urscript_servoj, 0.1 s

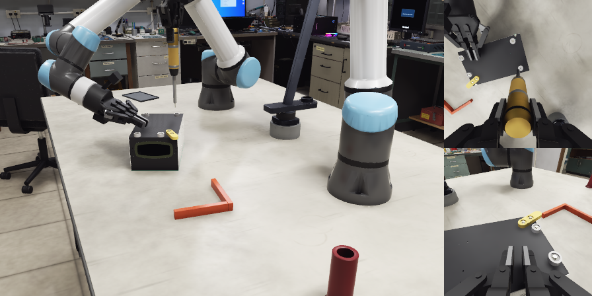R joints 15 38 83 69 41 30, 495 24 122, -70 59 -40, 64 77 0, 10. L joints 43 7 84 91 90 3, 363 -47 341, 1 0 -100, -65 -76 -1, 30. Camera 755 1112 471, -40 -84 -36, -91 42 1
servoj([0.2609, 0.6652, 1.4423, 1.2015, 0.7175, 0.5244]) # right
rq_move(225) # right
servoj([0.7558, 0.1160, 1.4666, 1.5837, 1.5781, 0.0501]) # left
rq_move(167) # left

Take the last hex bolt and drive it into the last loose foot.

servoj([0.7662, 0.1172, 1.4960, 1.6152, 1.5740, 0.0600]) # left
rq_move(254) # left
